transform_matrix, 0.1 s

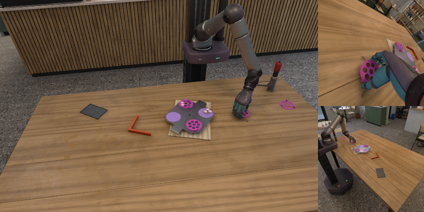R 518 150 18, 3 2 -100, 71 -71 1, 80, tips 15 0 125, 21 94 125, 4 96 125, -12 92 122, -28 91 109. Base. Camera 1454 -401 877, -78 5 -62, 10 99 -4
matrix: 0.707 0.706 0.033 0.518 0.706 -0.708 0.017 0.150 0.036 0.011 -0.999 0.018; gripper: 0.080; thumb: 0.015 0.000 0.125; index: 0.021 0.094 0.125; middle: 0.004 0.096 0.125; ring: -0.012 0.092 0.122; little: -0.028 0.091 0.109
base: 0.000 0.000 0.000

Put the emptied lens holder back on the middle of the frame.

matrix: 0.707 0.706 0.033 0.518 0.706 -0.708 0.017 0.145 0.035 0.011 -0.999 0.032; gripper: 0.065; thumb: 0.015 0.006 0.125; index: 0.021 0.091 0.126; middle: 0.004 0.093 0.125; little: -0.028 0.092 0.109
